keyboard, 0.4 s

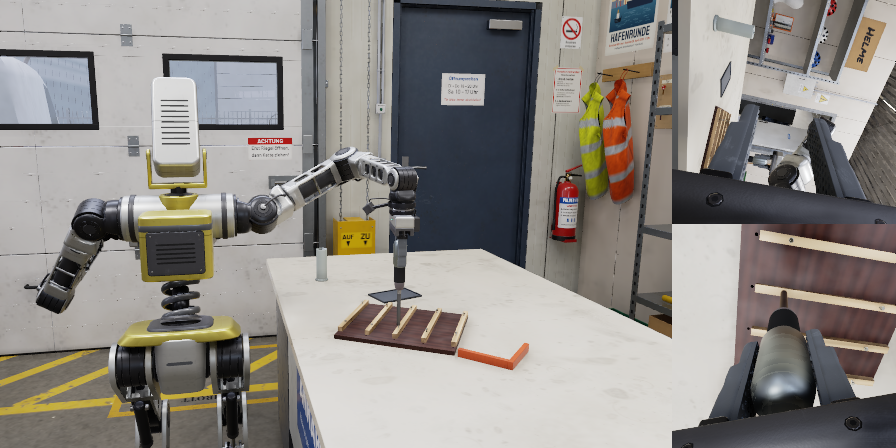R 166 333 1348, 0 100 0, -3 0 100, 35. L -566 330 1777, 98 0 20, 0 -100 0, 40. Base. Camera 1301, 0 17 98, 100 0 0

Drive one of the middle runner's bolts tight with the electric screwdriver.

R> f3 x10
